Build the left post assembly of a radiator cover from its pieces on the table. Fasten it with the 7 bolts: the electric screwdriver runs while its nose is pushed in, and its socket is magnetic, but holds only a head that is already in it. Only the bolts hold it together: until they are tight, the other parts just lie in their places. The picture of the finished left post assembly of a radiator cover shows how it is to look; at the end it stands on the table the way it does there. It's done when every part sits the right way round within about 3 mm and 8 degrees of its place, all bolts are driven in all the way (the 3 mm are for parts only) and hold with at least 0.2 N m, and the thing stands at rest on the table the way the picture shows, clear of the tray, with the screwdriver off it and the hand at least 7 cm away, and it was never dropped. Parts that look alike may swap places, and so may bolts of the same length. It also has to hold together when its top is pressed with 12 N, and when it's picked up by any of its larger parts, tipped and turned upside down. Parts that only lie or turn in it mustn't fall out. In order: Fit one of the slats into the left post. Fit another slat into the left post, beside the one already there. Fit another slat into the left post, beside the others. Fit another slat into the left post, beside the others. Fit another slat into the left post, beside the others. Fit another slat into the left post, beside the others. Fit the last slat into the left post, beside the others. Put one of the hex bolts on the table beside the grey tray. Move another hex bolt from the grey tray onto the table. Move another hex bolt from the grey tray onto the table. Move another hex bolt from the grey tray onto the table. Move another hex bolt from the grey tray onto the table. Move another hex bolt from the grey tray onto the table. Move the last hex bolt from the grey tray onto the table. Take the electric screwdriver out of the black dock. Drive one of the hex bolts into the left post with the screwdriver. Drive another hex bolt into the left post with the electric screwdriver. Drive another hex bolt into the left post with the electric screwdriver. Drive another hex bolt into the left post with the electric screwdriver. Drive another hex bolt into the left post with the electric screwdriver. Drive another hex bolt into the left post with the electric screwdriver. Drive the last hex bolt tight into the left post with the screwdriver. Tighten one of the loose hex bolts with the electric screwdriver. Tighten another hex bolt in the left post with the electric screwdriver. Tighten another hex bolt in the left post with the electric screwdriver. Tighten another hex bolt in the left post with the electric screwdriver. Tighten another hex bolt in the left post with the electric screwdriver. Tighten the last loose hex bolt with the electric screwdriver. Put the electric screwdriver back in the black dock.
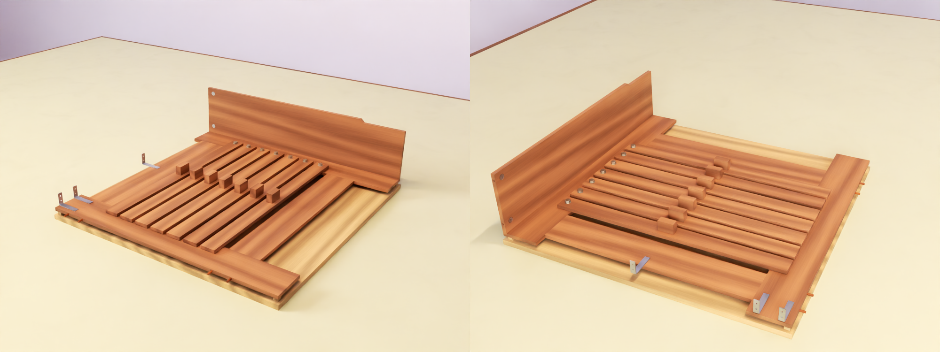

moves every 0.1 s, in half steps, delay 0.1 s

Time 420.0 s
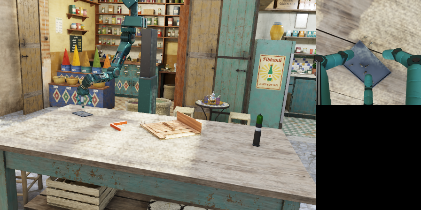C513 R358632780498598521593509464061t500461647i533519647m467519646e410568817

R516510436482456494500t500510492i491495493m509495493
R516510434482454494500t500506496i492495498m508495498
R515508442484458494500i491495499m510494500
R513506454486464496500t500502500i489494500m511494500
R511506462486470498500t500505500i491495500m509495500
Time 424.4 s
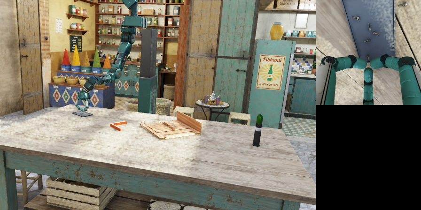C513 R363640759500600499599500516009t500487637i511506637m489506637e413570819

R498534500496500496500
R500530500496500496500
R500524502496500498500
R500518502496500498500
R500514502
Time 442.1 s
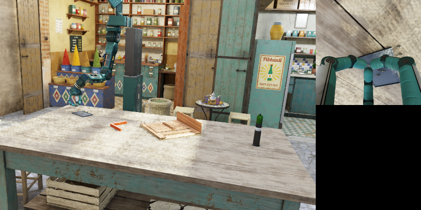C513 R341637781498600492600502503008t500487636i511506636m490506636e390578844

R518502472505450504500
R517500476505454505500
R514502479502460507500
R511504482502466507500
R508512488501476504500
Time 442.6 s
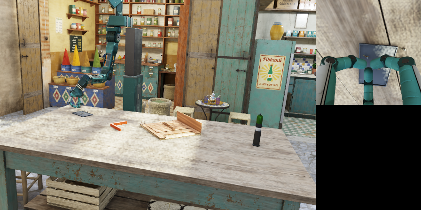C513 R345638774495600496589506544008t500487636i511506636m490506636e391578844

R506520493499484502500
R503516497500492500500
R500508500
hold
hold
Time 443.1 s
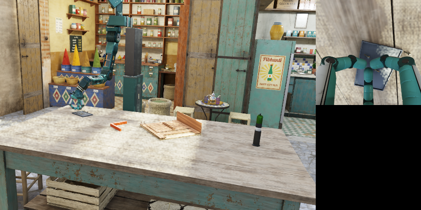C513 R346641773495600496584507554008t500487636i511506636m490506636e391578844

hold
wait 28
R502508501
R502514501
R502520501
R501522498
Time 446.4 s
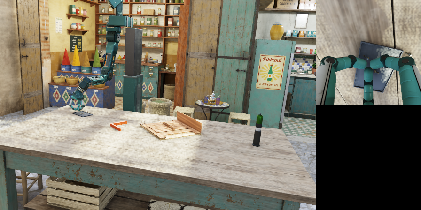C513 R346643773495600496584507553008t500487636i511506636m490506636e391578844

R501522498499500502500
R500522500
R500520500
R498514499
R498510499
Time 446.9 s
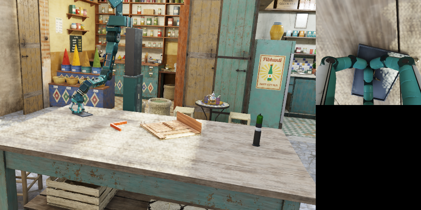C513 R346649772494600496584508553008t500488636i511506636m490506636e391578843

R500510500
Rt500499502
Rt500498503
Rt500500503i498499500m502499501
Rt500502502i496498500m504498500
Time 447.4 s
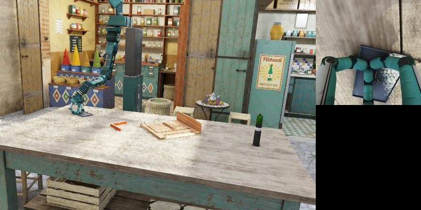C513 R346649772493600495584508553007t500489634i511506636m490506636e391578843

Rt500502502i496498500
Rt500502502i500500499m505497500
Rt500502502i500500499m500500499
Rt500502502m500500499
R503508505t500502502
Rt500498501i498499499m503498498
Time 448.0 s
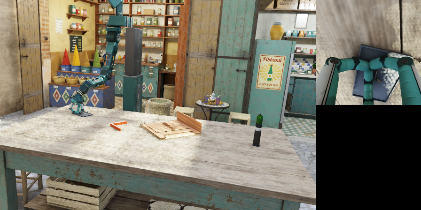C513 R346649772493600495584508553002t500494634i510506636m491505637e391578843

Rt500499500i495497497m506497496
R503506503
R503500503t500501500
R503496503m506497496
R502490501t500502500i495497496m506496496
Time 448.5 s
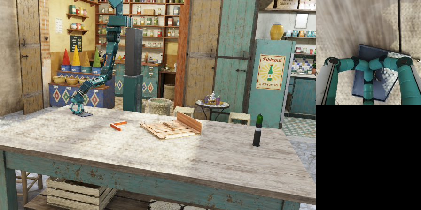C513 R347649772494600496584508553001t500493634i509505636m492504636e391578843

R501484498t500503499
R501480498i494496495m507496495
R500484500t500504498i493496494m508495494
R500488500t500505497i492495493m509495493
hold
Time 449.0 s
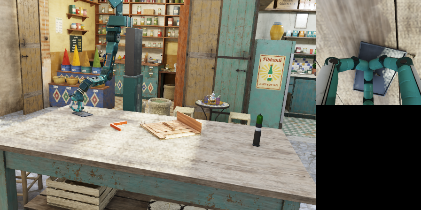C513 R347645772494600496584508553000t500493635i509505636m493504637e391578844

Ri491495493m510494492
Rt500506496i490494492m510494491
Ri490494491m511494490
Rt500507496i489493491m512493490
hold
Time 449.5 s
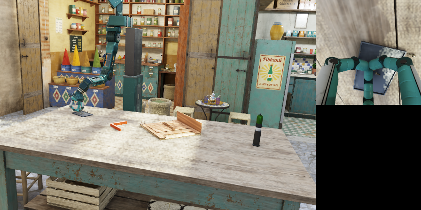C513 R347645772494600496584507553000t500494634i509505636m493504637e391578844

hold
Rt500506496i489493490m512493489
R505498504
R516492509499494502500
R531488515499486504500
R550494522496478505500
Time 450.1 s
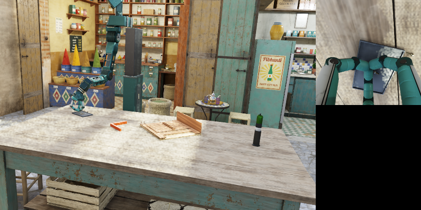C513 R349644773493600495582508556000t500494634i509505637m493504637e394579848

R560500529494474507500
R563502536494474507500
R556504536495476505500
R547506532495480503500
R533512522497484503500
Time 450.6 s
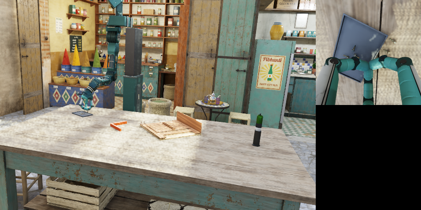C513 R364644782489599489567516572000t500494634i509505637m493504637e401582865

R518520511498490501500t500505497
R505522505
R499512502
hold
hold
